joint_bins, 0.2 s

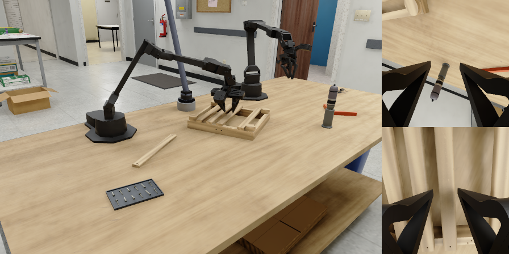R joints 57 33 72 13 67 121, 312 1 71, -9 23 -97, 92 39 0, 39. L joints 21 -14 114 0 55 -145, 404 339 202, 41 -16 -90, -19 95 -25, 46. Camera 1199 -961 512, -71 59 -37, 64 77 0

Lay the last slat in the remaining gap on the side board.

127 114 130 123 135 130 170 128 128 128 128 128 128 178
